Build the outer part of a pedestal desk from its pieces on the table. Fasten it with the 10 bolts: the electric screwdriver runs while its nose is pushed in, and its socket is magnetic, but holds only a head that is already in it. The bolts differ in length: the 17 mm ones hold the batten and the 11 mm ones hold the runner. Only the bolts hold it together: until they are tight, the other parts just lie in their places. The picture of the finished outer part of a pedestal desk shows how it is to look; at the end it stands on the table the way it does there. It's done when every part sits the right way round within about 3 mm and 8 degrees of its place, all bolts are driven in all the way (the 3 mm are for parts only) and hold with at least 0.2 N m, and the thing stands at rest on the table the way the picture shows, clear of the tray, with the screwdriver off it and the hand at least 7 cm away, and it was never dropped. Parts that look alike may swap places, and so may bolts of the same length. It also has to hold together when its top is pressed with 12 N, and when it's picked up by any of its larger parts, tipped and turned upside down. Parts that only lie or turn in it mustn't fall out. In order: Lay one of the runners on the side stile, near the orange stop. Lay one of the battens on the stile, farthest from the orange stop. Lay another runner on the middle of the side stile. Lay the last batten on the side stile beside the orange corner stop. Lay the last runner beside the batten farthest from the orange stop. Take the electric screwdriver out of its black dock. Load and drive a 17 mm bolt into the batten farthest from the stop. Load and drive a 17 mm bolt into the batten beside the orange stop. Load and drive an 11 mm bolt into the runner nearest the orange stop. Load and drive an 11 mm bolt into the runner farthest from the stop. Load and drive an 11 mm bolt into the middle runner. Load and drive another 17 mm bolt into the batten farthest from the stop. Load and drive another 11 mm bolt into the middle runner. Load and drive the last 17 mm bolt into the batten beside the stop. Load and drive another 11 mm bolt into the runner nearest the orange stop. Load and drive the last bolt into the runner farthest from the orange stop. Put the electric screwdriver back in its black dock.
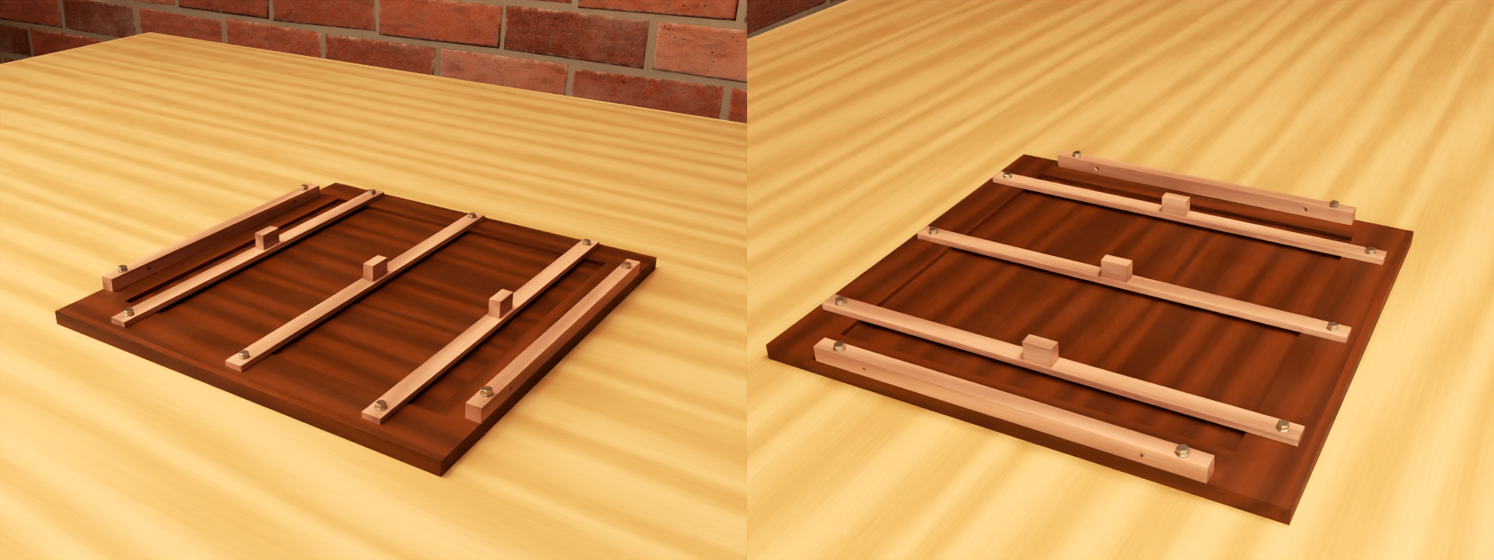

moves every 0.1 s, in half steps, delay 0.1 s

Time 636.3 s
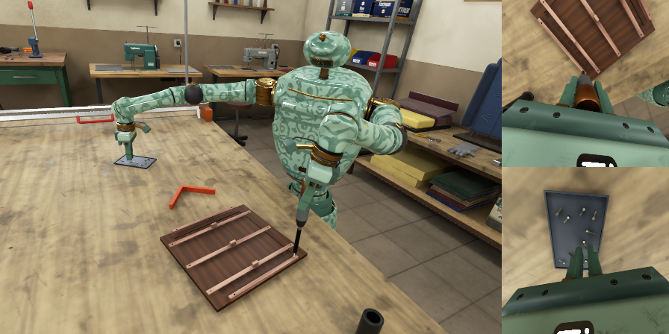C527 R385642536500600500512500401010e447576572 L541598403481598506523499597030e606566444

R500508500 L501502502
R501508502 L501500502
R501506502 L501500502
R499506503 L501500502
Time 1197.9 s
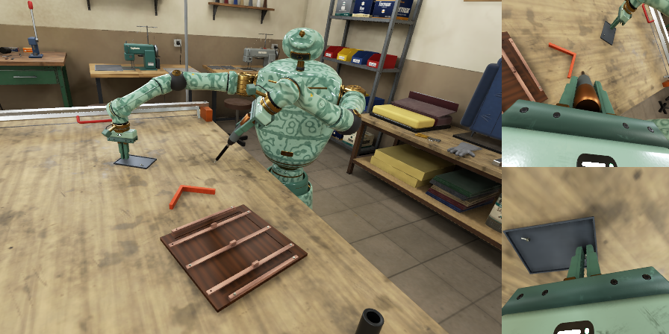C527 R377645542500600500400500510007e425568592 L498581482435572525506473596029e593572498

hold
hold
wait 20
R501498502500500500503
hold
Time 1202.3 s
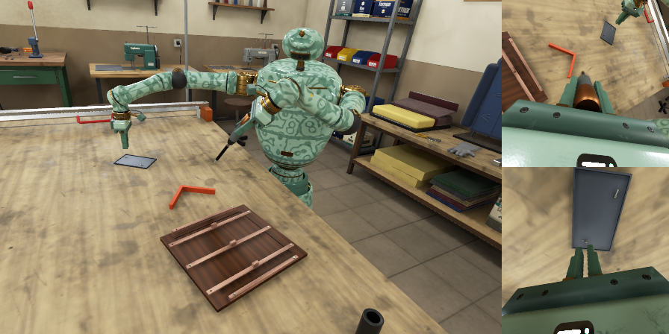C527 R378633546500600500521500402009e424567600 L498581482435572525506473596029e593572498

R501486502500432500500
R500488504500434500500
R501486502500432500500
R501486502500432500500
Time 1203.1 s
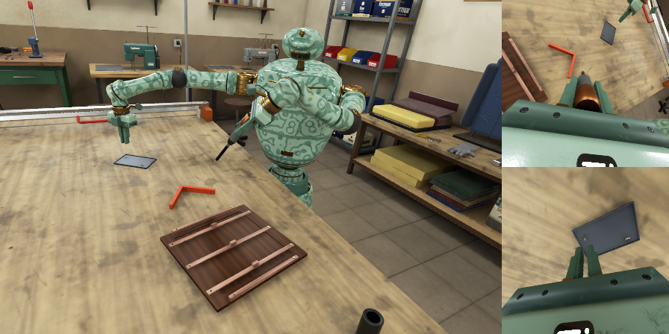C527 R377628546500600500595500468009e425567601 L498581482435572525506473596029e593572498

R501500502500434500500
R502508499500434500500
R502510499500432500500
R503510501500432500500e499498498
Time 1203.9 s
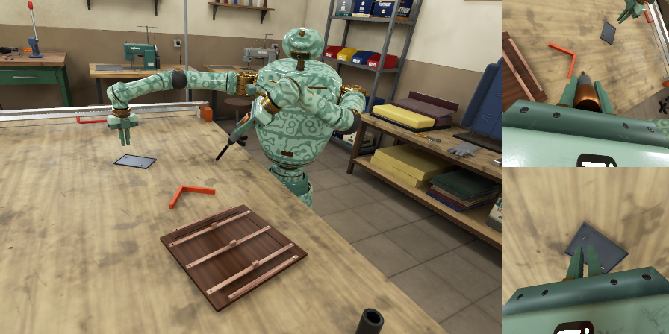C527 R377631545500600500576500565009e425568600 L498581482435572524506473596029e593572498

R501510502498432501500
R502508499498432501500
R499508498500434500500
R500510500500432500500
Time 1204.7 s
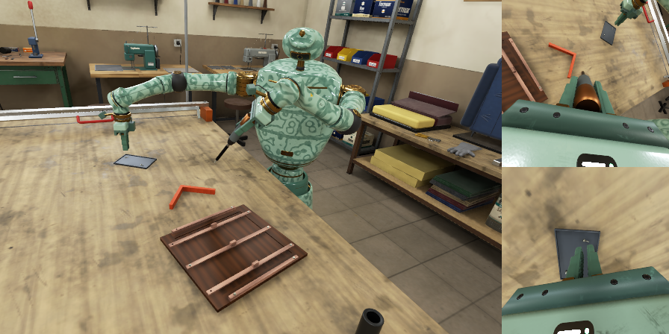C527 R378636545500600500483500599009e425570600 L498581482435572525506473596029e593572498

R500510504500432500500
R501512506500434500500
R502510506500434500500
R502508506500442500500
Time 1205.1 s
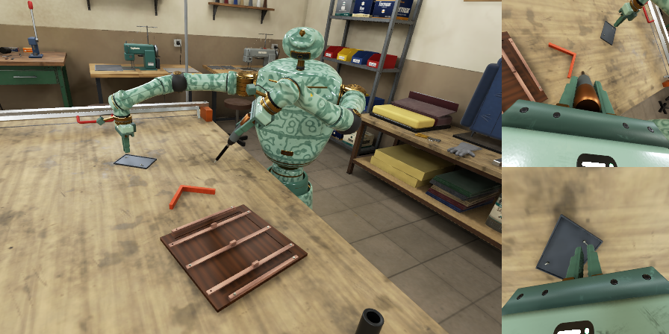C527 R378639545500600500436500577009e425571601 L498581481435572525506473596029e593572498

R502508506498452501500
R501508508498470501500
R502506510500488500500
R503504507
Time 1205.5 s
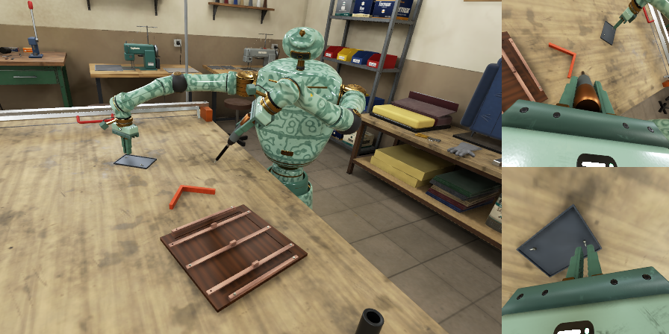C527 R379641547500600500413500550009e425572602 L498581482435572525506473596029e593572498

hold
hold
hold
hold
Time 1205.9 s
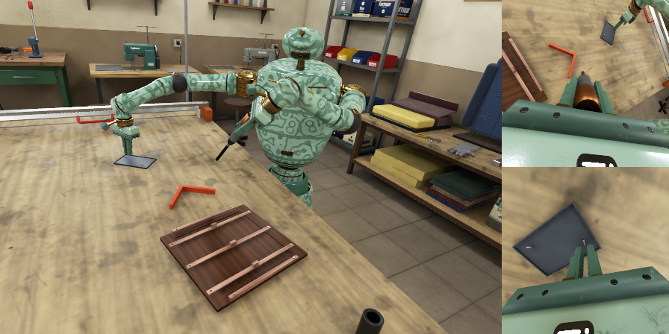C527 R379642547500600500413500549009e425572603 L498581482435572525506473596029e593572498

hold
hold
hold
hold
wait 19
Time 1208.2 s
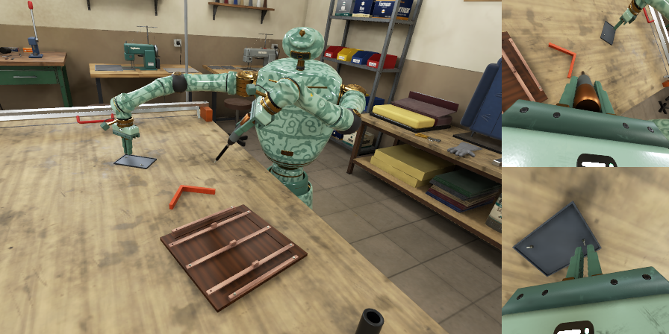C527 R379642547500600500413500549009e425572603 L498581482435572525506473596029e593572498

hold
hold
hold
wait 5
R501502502500502500500
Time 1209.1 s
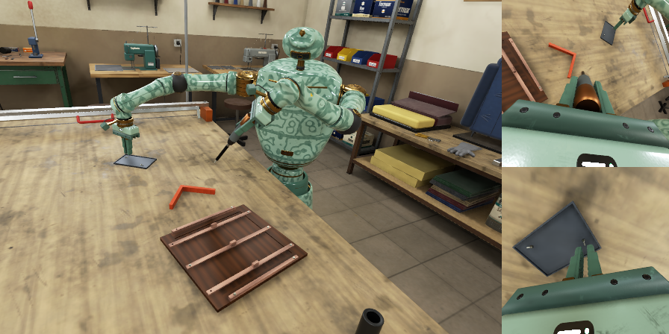C527 R379642547500600500413500549009e425572603 L498581482435572525506473596029e593572498

R500506500500504500500
R500508500500506500500
R502508499
R503508501500504500500
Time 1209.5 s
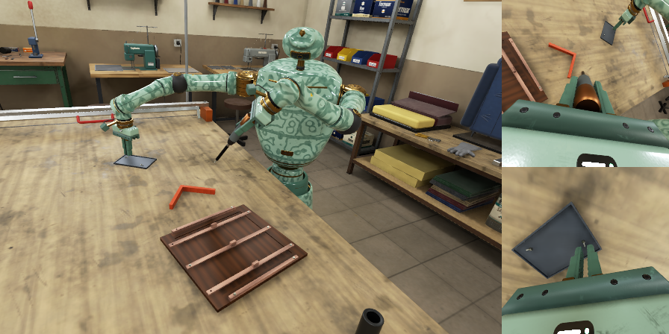C527 R379643547500600500414500552009e425572602 L498581482435572525506473596029e593572498

R501506502
R501506502
R501506502
R500506500
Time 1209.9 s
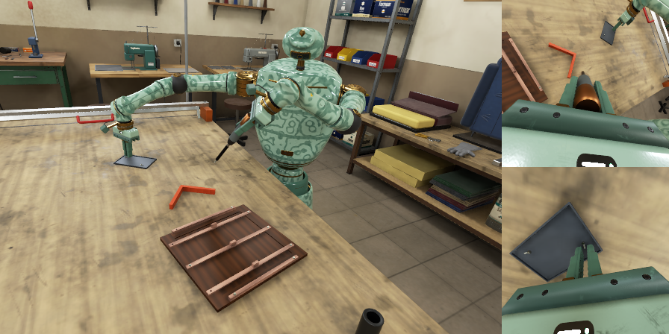C527 R379645547500600500415500553009e425573602 L498581482435572524506473596029e593572498

R500504500
hold
hold
hold
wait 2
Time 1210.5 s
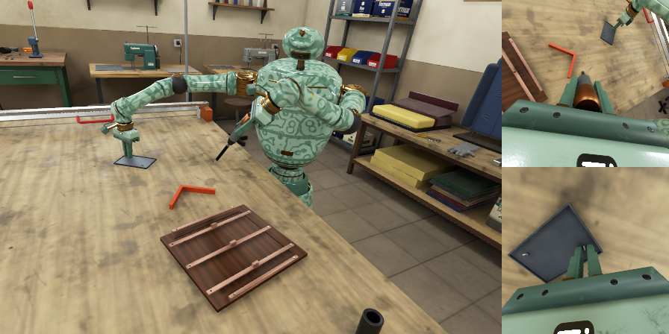C527 R379646547500600500415500553009e425573601 L498581482435572525506473596029e593572498

hold
hold
hold
hold
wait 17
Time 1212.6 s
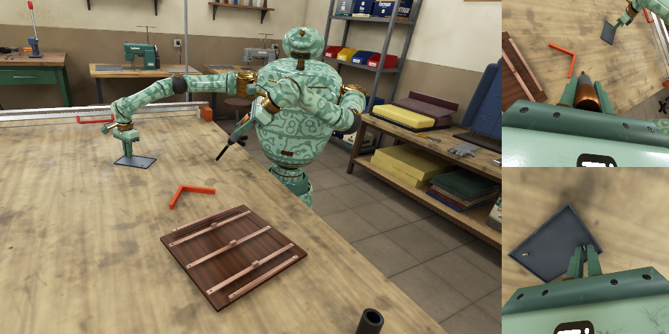C527 R379646547500600500415500553009e425573601 L498581482435572525506473596029e593572498

hold
hold
hold
hold
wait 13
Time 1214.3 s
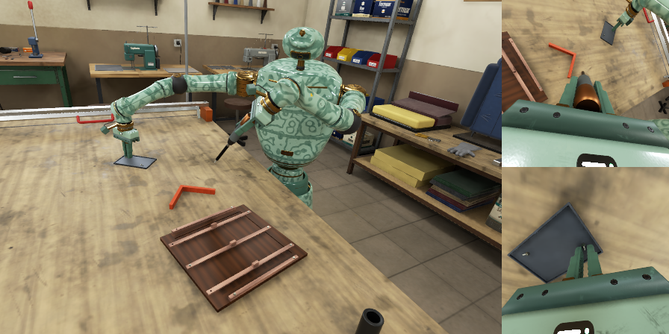C527 R379646547500600500415500553009e425573601 L498581482435572525506473596029e593572498

hold
hold
hold
hold
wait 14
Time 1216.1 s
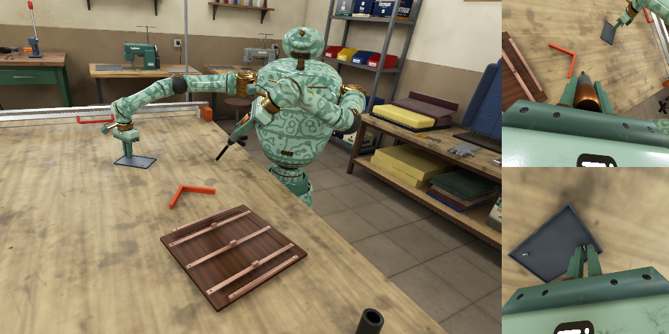C527 R379646547500600500415500553009e425573601 L498581482435572525506473596029e593572498

hold
hold
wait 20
R501498502500500500491
hold
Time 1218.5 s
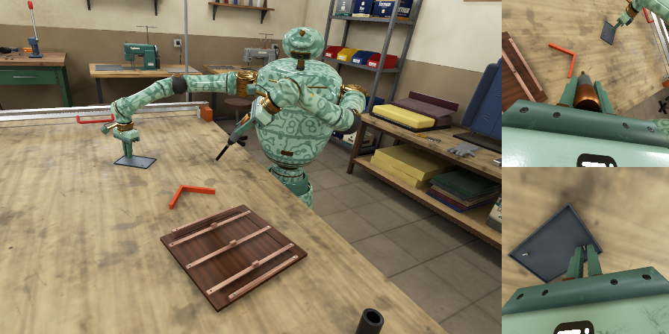C527 R379646547500600500415500553009e425573601 L498581482435572525506473596029e593572498

hold
R501496502
hold
hold
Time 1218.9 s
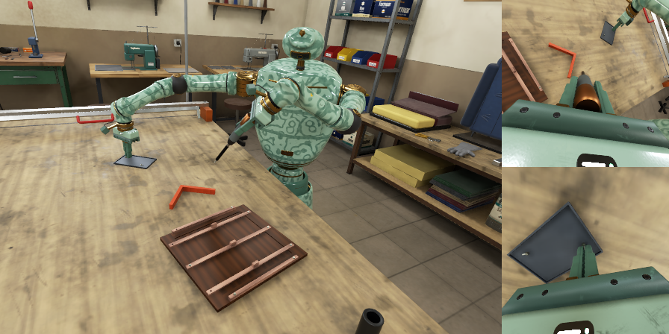C527 R379646547500600500415500553002e425573601 L498581482435572525506473596029e593572498

R500498500
R500492500
R503480501
R519466494
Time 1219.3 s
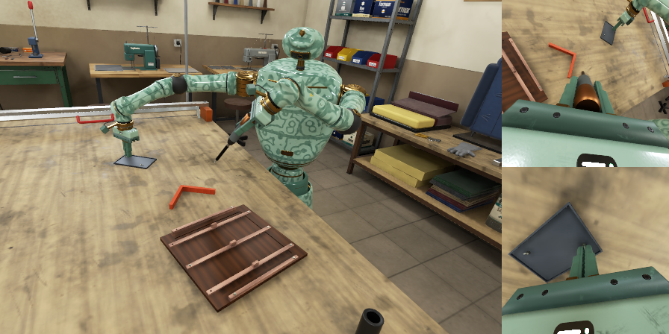C527 R379645547500600500415500553002e425573601 L498581481435572525506473596029e593572498

R542458482
R564458471
R576466463
R584476458
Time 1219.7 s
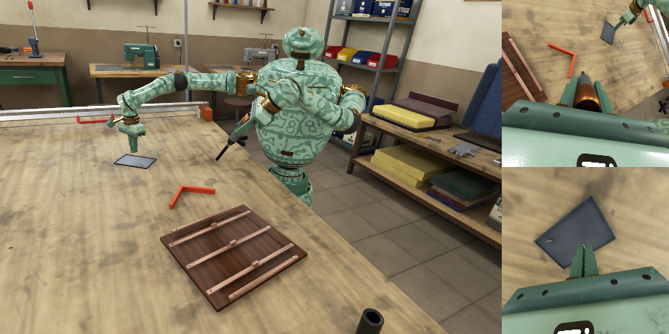C527 R389637542499600500415500553002e425571605 L498581482435572525506473596029e593572498

R590482455
R590482457
R591478459
R589478460
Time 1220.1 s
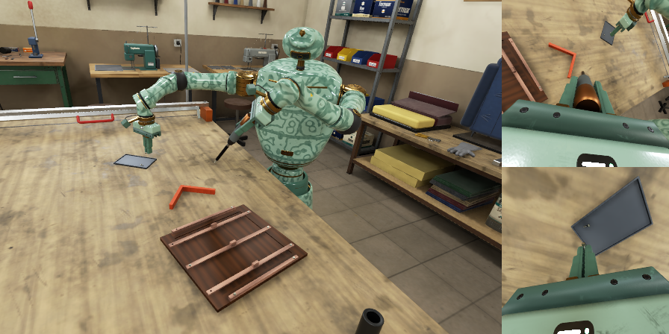C527 R408632533500600500415500553002e425570605 L498581482435572525506473596029e593572498

R585482460
R585482460e502490464
R585478460
R585476460
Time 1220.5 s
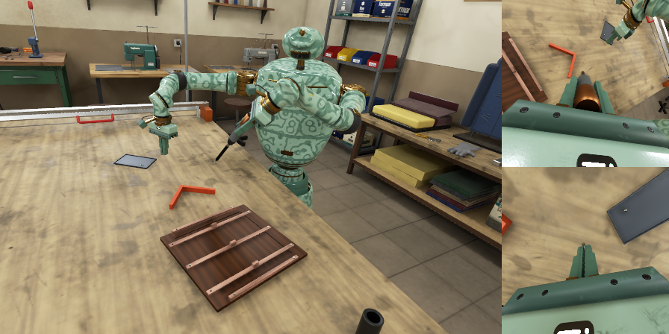C527 R427628524500600500415500553002e425569598 L498581481435572525506473596029e593572498

R585478460
R578480463
R570484466
R559488475
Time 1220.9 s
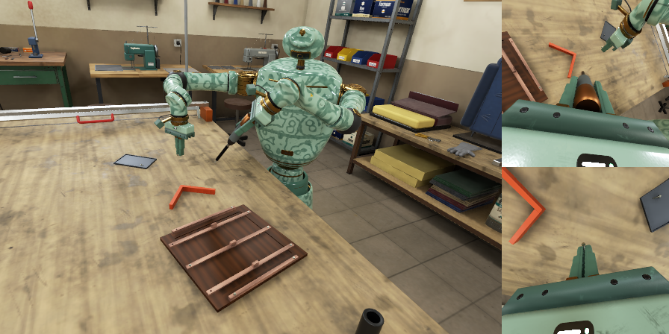C527 R445624515500600500415500553002e426567588 L498581481435572525506473596029e593571498

R548488484
R534490488e505488481
R520496491
R511498495
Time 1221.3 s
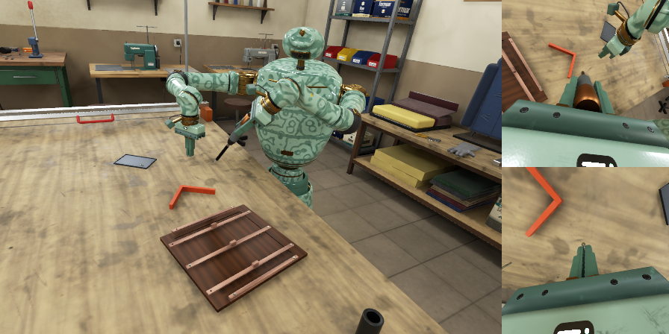C527 R454622512500600500415500553002e428566581 L498581482435572525506473596029e593572498

R504498500
hold
hold
hold
hold
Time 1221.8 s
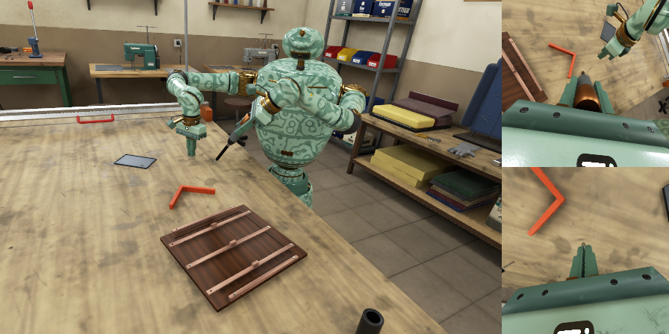C527 R455622511500600500415500553002e428565579 L498581481435572524506473596029e593572498

hold
hold
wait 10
B501502497
B503507490
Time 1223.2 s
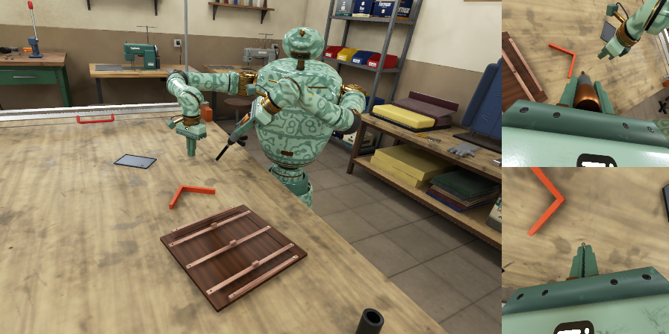C527 R455622511500600500415500553002e428565580 L498581482435572525506473596029e593572498

B505514480
B507521471
B510527462
B512533453
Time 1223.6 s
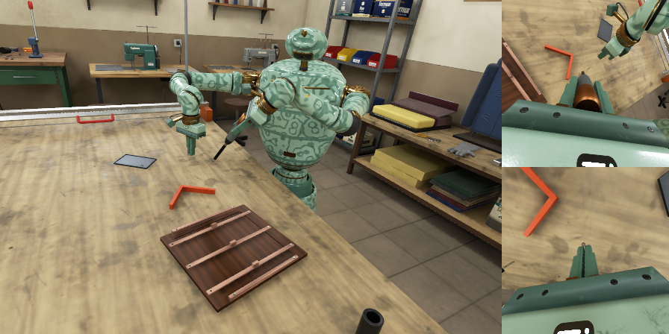C527 R454622515500600500419500559002e432565584 L495581482437572529513473595029e591572493

B515538445
B517543439
B519548433
B520550428
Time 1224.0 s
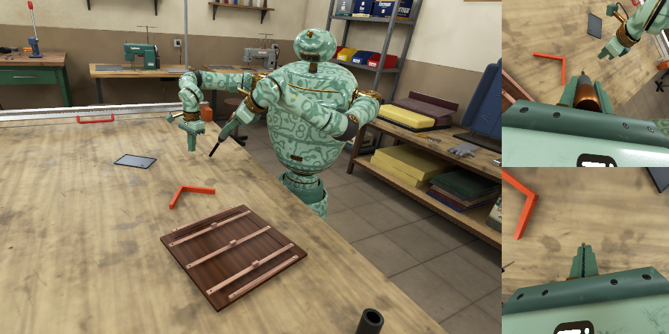C527 R453622525500600500431500572002e442565596 L487581485443572539529473592029e585572480

B521553424
B522555421
B523556419
B524556420
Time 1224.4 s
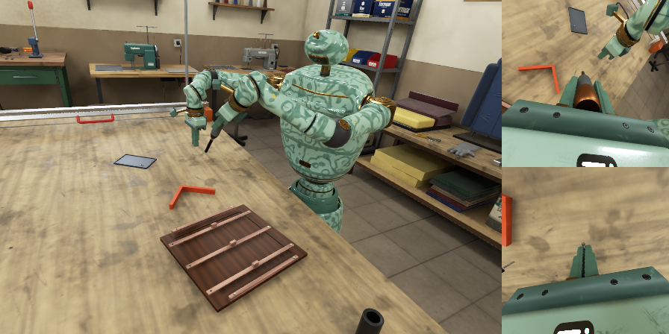C527 R454622538500600500449500586002e460565609 L479581492454572552550473582029e573572464

B523555421
B522554423
B521553425
B520549429
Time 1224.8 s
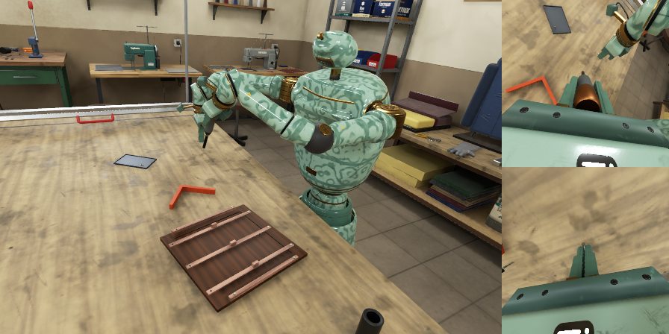C527 R459622550500600500471500596002e482565618 L472581500467572561568473568029e556572451

B519545435
B516541442
B514537448
B512531456
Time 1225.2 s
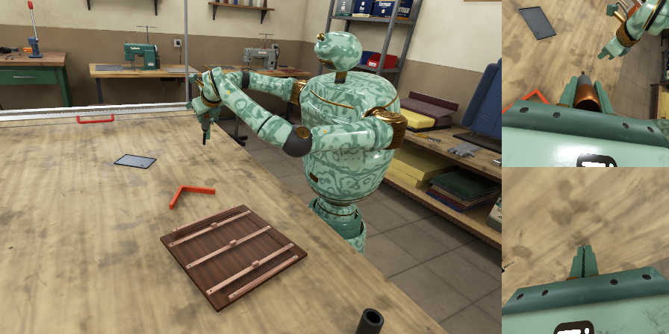C527 R465622559500600500490500600002e501565622 L467581507480572566580473554029e540572442

B509525464
B506518474
B504512484
B502506493
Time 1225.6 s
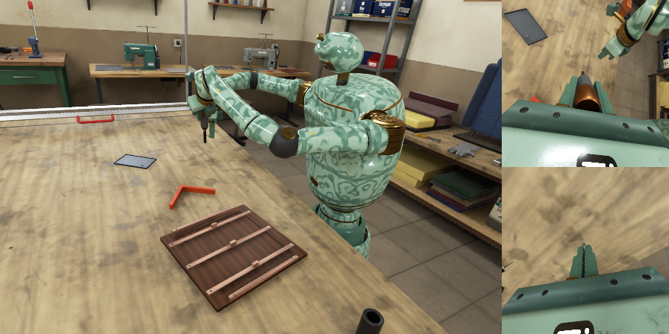C527 R468622563500600500500500600002e512565622 L466581511486572568585473546029e531572439

hold
hold
hold
hold
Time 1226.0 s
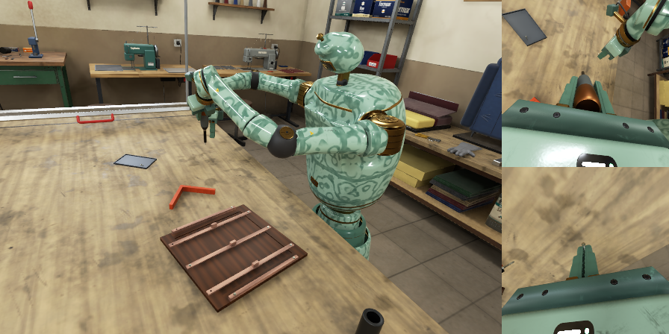C527 R468622564500600500501500600002e513565622 L466581511487572568585473545029e530572439

hold
hold
hold
hold
hold
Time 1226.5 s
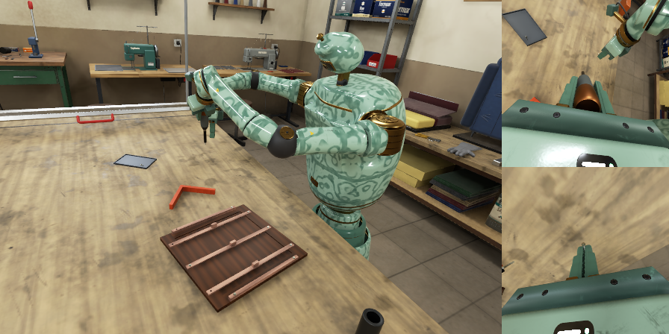C527 R468622563500600500501500600002e513565622 L466581511487572568585473545029e530572439

hold
hold
hold
hold
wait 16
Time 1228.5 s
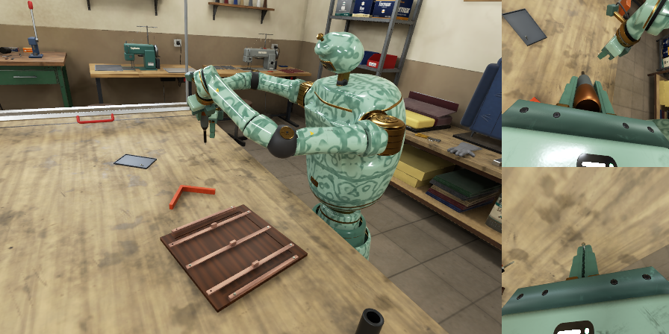C527 R468622563500600500501500600002e513565622 L466581511487572568585473545029e530572439

hold
hold
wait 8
R502498499 L501498497
R504500490498498501500 L500498489499498498500
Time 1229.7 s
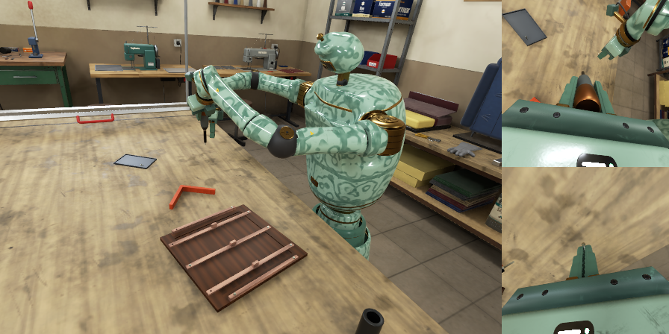C527 R468622563500600500501500600002e513565622 L466581511487572568585473545029e530572439

R507500475496494502500 L499498477497494497500
R511502450493488503500 L496502456491490495500
R515504428489482505500 L494506435487486490500
R516506415488478507500 L493510416485482489500
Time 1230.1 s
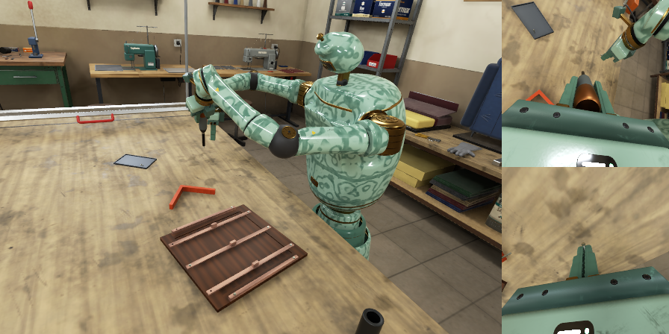C527 R470623556499600496494504600002e511566620 L465582504486576564581472551029e531571436

R518508405486476508500 L492510405482480488500
R519508401484476509500 L493510403482478488500
R517508402484476509500 L493510403483478490500
R518506399485476511500 L490512400481476491500
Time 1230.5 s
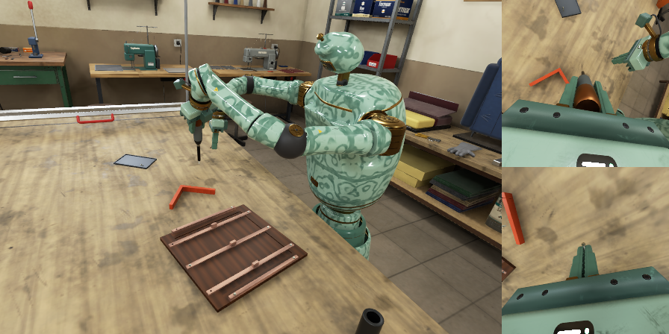C527 R474625535495599485476513596002e506569612 L463584484484585551569473567029e533567429

R520506398486476513500e475512447 L486512400481476491500
R521506400486476513500 L484508400482476493500
R519504401486476513500 L486508400482474493500
R516502400486478513500 L488508401482474493500
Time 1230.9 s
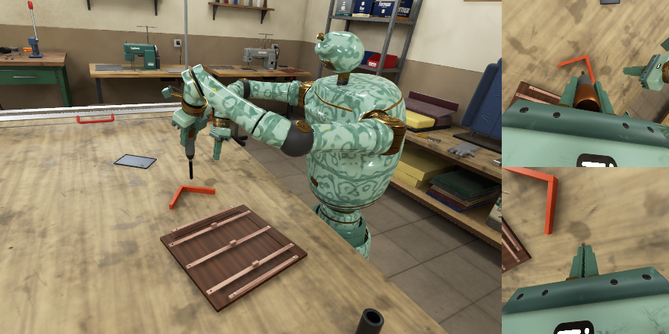C527 R478626513491596474457519588002e500572600 L460588462482592535554480582029e535563423

R513502397487478514500 L490506404482476494500
R513504399487476514500 L491508408481476497500
R514504401487476514500 L491508413481476497500
R517504402487478516500 L491510421484478498500
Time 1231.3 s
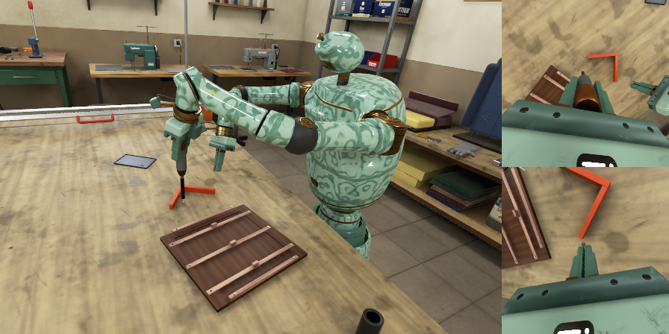C527 R481627490487592464441522577002e496578585 L457590441481596519537489592029e537560421

R519506403488480518500 L492514434487480499500
R520508404488480518500 L491516449491486499500
R518508405488478518500 L495516467494492501500
R516506404486478519500 L498514486496496500500
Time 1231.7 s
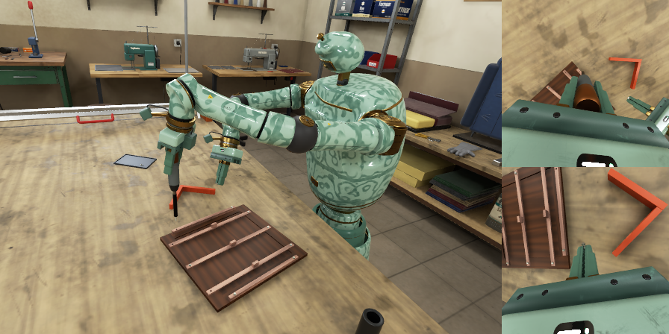C527 R486629469483587454426520565002e496583569 L455594427481598508525497597029e537559421

R515504402487480521500 L500512496
R513504403489480520500
R513506403489480520500
R515508402490482522500
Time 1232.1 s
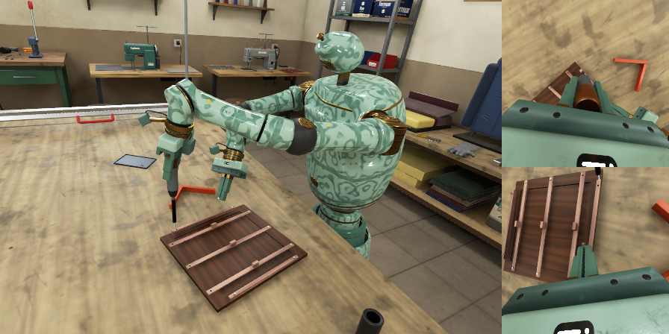C527 R489631448480580444415514550002e499588553 L455597426481598507523498597029e536561421

R517510408490482522500
R515514418490484522500
R510520431491488519500
R506526454494492511500
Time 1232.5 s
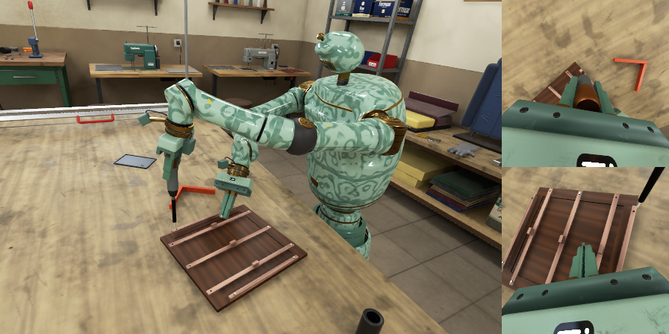C527 R493634428476573436408504538002e506591538 L455596426481598507524498597029e536561421

R505530476496496506500
R502528490
R501520497
L503498501
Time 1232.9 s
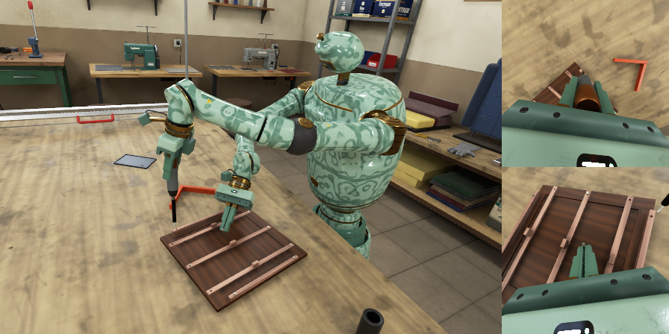C527 R494640423475570433407501536002e511594532 L455596426481598507524498597029e536561421

hold
hold
hold
hold
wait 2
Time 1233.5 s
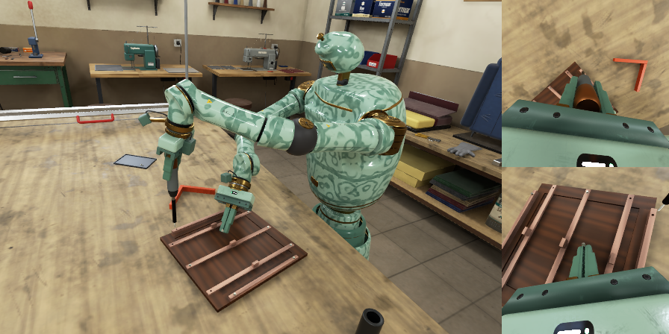C527 R493641423475570433407501536002e511595532 L455597426481598507524498597029e536561421

hold
hold
hold
hold
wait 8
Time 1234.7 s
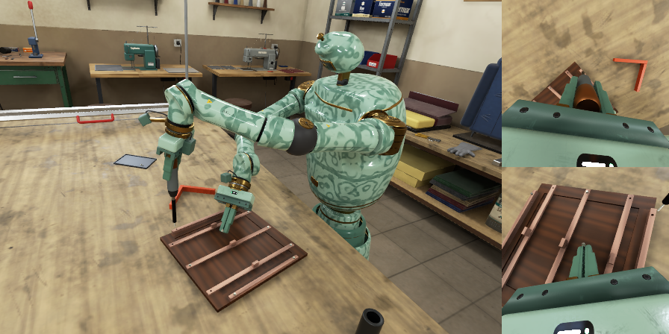C527 R493641423475570434407501536002e511595532 L455597426481598507524498597029e536561421

hold
hold
hold
hold
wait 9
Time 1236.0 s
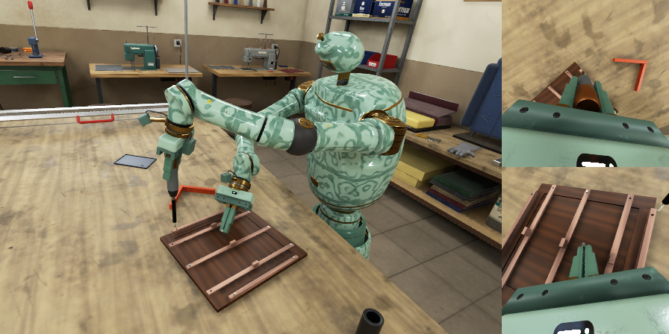C527 R493641423475570434407501536002e511595532 L455597426481598507524498597029e536561421

hold
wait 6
L504498500
L509502501
L509504501
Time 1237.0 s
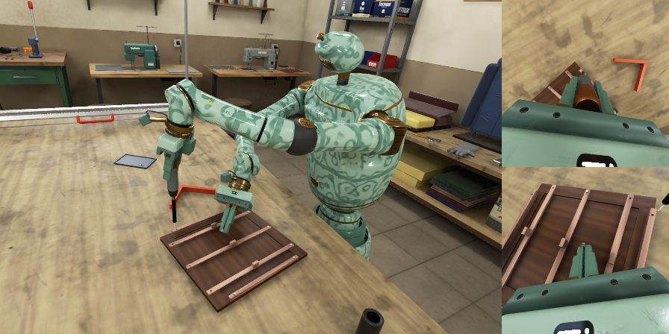C527 R493641423475570434407501536002e511595532 L455597426481598507524498597029e537561421

L508504499
L504502500
L503502501
hold
